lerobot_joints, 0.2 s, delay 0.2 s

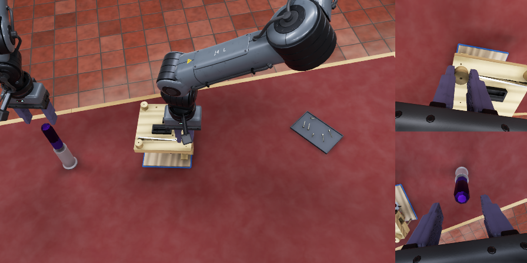R joints 87 33 -114 73 -65 5 -72, 563 -269 259, 0 0 -100, 40 -92 0, 60. L joints 81 17 -121 95 -56 -11 11, 401 83 177, -1 -2 -100, 42 -91 1, 22. Torso joints 605. Base. Camera 874 406 1078, -47 -28 -84, -46 89 -4
{"right_j1.pos": 87.1, "right_j2.pos": 32.9, "right_j3.pos": -113.6, "right_j4.pos": 73.1, "right_j5.pos": -65.0, "right_j6.pos": 4.8, "right_j7.pos": -72.1, "right_grip.pos": 64, "left_j1.pos": 80.8, "left_j2.pos": 17.5, "left_j3.pos": -120.9, "left_j4.pos": 95.4, "left_j5.pos": -56.4, "left_j6.pos": -11.3, "left_j7.pos": 11.4, "left_grip.pos": 23, "t1.pos": 605.3, "forward.pos": 0.0, "left.pos": 0.0, "turn_left.pos": 0.0}

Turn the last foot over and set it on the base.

{"right_j1.pos": 87.1, "right_j2.pos": 33.0, "right_j3.pos": -113.6, "right_j4.pos": 73.2, "right_j5.pos": -65.0, "right_j6.pos": 4.8, "right_j7.pos": -72.0, "right_grip.pos": 64, "left_j1.pos": 79.1, "left_j2.pos": 16.8, "left_j3.pos": -121.6, "left_j4.pos": 93.0, "left_j5.pos": -55.0, "left_j6.pos": -11.7, "left_j7.pos": 9.9, "left_grip.pos": 0, "t1.pos": 605.3, "forward.pos": 0.0, "left.pos": 0.1, "turn_left.pos": 0.0}
